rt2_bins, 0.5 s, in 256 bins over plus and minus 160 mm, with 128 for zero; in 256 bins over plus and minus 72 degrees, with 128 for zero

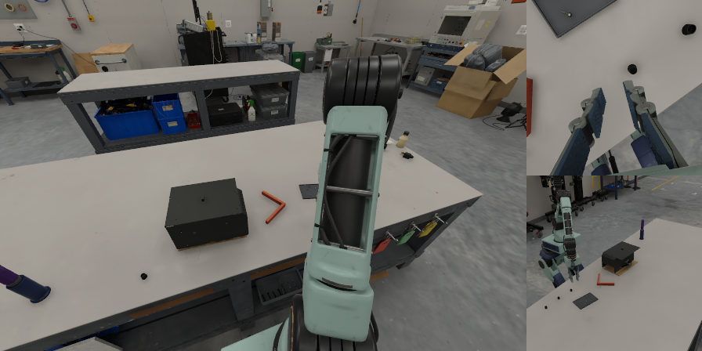R 427 -298 95, -1 1 -100, -48 -88 0, 30. Base. Camera 1 108 691, 72 -25 -65, -32 -95 0

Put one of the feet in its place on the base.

0 119 98 104 128 128 125 200 128 128 128
